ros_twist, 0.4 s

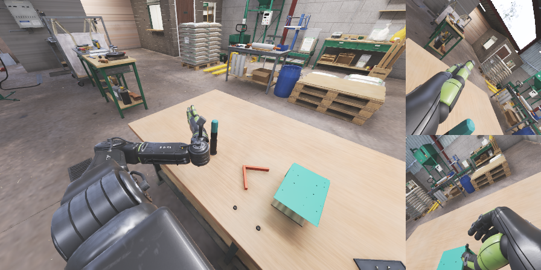R 540 -222 1043, 16 93 -34, 99 -17 0, 30, tips 15 25 124, 22 70 126, 4 70 125, -12 70 122, -27 71 109. L 463 430 1042, 99 16 -7, 16 -99 0, 30, tips 56 -103 74, 27 -144 97, 4 -154 102, -17 -145 97, -40 -123 85. Base. Head 47 40. Camera 80 62 1376, 53 56 -64, 73 -69 0

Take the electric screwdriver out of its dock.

right_twist: {linear: {x: 0.000, y: 0.000, z: 0.000}, angular: {x: 0.00, y: 0.00, z: 0.00}}
right_gripper: {position: 0.030}
right_thumb: {thumb_x: 0.000, thumb_y: 0.000, thumb_z: 0.000}
right_index: {index_x: 0.000, index_y: 0.000, index_z: 0.000}
right_middle: {middle_x: 0.000, middle_y: 0.000, middle_z: 0.000}
right_ring: {ring_x: 0.000, ring_y: 0.000, ring_z: 0.000}
right_little: {little_x: 0.000, little_y: 0.000, little_z: 0.000}
left_twist: {linear: {x: -0.019, y: 0.071, z: -0.045}, angular: {x: 0.03, y: -0.14, z: 0.20}}
left_gripper: {position: 0.030}
left_thumb: {thumb_x: 0.004, thumb_y: 0.001, thumb_z: 0.000}
left_index: {index_x: 0.000, index_y: 0.000, index_z: 0.000}
left_middle: {middle_x: 0.000, middle_y: 0.000, middle_z: 0.000}
left_ring: {ring_x: 0.000, ring_y: 0.000, ring_z: 0.000}
left_little: {little_x: 0.000, little_y: 0.000, little_z: 0.000}
cmd_vel: {linear: {x: 0.000, y: 0.000}, angular: {z: 0.000}}
head: {pan: 0.00, tilt: 0.00}
